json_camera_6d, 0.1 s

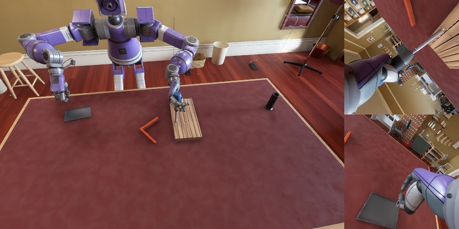R -567 -83 953, -2 68 73, 16 73 -67, 2, tips 18 35 106, 19 60 108, 6 44 74, -10 40 66. L 71 -44 854, 74 56 -37, 68 -63 39, 0, tips 19 -68 114, 21 -74 125, 5 -42 121, -13 -61 121. Base. Camera 789, 2 -68 -73
{"right": {"position": [-0.567, -0.083, 0.953], "rotation": [0.987, -0.104, 0.126, 0.162, 0.725, -0.669], "gripper": 0.002, "thumb": [0.018, 0.035, 0.106], "index": [0.019, 0.060, 0.108], "middle": [0.006, 0.044, 0.074], "ring": [-0.010, 0.040, 0.066]}, "left": {"position": [0.071, -0.044, 0.854], "rotation": [0.014, 0.537, 0.843, 0.676, -0.627, 0.388], "gripper": 0.000, "thumb": [0.019, -0.068, 0.114], "index": [0.021, -0.074, 0.125], "middle": [0.005, -0.042, 0.121], "ring": [-0.013, -0.061, 0.121]}, "base": [0.000, 0.000, 0.000]}

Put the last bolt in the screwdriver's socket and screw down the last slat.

{"right": {"position": [-0.567, -0.083, 0.953], "rotation": [0.987, -0.104, 0.126, 0.162, 0.725, -0.669], "gripper": 0.002, "thumb": [0.018, 0.035, 0.106], "index": [0.019, 0.060, 0.108], "middle": [0.006, 0.043, 0.074], "ring": [-0.010, 0.041, 0.066]}, "left": {"position": [0.071, -0.043, 0.858], "rotation": [0.010, 0.535, 0.845, 0.676, -0.626, 0.388], "gripper": 0.000, "thumb": [0.021, -0.087, 0.101], "index": [0.021, -0.063, 0.123], "middle": [0.005, -0.036, 0.117], "ring": [-0.013, -0.061, 0.121]}, "base": [0.000, 0.000, 0.000]}
